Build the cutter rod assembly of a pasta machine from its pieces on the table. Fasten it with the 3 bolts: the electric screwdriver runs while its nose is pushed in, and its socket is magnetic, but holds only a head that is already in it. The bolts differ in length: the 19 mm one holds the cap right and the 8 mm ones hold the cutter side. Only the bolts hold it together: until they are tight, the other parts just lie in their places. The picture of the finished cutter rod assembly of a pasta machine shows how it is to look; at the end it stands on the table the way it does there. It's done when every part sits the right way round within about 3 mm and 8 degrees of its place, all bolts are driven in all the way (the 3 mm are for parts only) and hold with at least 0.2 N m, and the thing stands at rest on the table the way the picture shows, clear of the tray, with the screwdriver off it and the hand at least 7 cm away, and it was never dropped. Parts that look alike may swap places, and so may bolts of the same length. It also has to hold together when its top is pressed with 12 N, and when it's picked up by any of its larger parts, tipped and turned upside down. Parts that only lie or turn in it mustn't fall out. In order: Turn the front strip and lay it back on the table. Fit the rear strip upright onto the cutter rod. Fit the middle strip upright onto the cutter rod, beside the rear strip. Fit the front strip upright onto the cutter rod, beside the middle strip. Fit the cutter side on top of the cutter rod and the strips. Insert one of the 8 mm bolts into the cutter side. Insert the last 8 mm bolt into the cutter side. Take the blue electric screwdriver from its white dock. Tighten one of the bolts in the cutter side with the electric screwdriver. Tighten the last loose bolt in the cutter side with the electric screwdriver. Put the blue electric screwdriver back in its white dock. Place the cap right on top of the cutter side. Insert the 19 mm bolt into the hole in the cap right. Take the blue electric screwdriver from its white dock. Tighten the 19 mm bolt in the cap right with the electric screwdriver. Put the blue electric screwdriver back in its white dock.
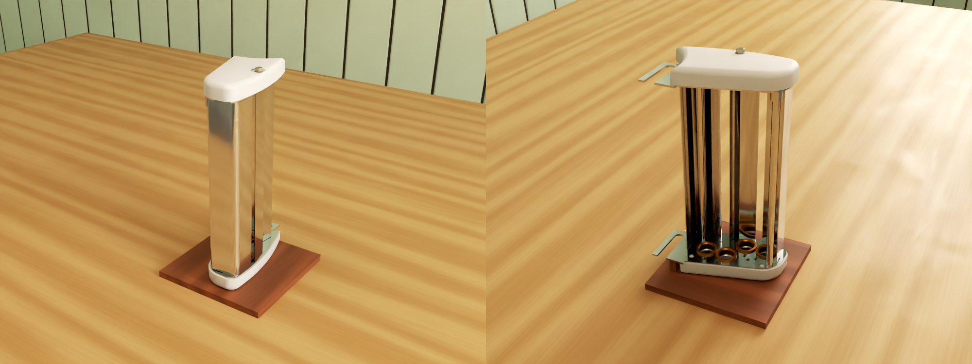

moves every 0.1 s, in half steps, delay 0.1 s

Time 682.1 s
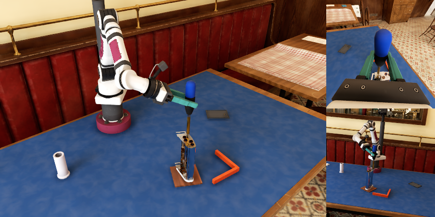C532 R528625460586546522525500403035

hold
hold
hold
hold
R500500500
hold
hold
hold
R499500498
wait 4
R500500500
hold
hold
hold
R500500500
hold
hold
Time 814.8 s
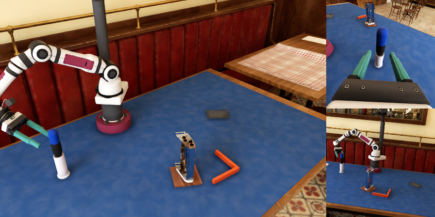C532 R391663456585548478476499403056

R452530496499488534500
R451534494499486534500
R447532492500488536500
R446532490498488537500
R443530490498488537500
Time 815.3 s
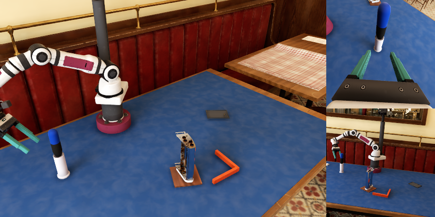C532 R379670455572567486486494401059

R441530491500486536500
R438528490500486536500
R437530491501486538500
R436530490501486538500
R436530490500486536500
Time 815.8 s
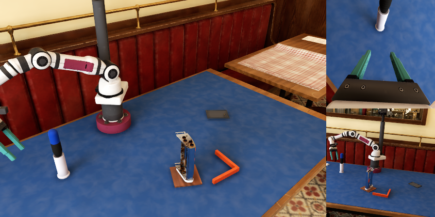C532 R362678453547588493502492400059

R435528488500486536500
R432526485501486538500
R432526485501486538500
R432524487500486536500
R430526488501486535500
